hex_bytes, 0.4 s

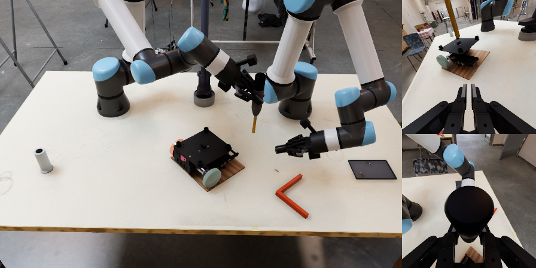R 178 614 905, 77 62 -16, -20 -1 -98, 33. L 291 826 885, -90 41 17, 28 20 94, 8. Camera 937, 0 65 76, 100 0 0

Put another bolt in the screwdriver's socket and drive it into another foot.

57E88E516800800800BA876E7E783E6CF404A07E4F
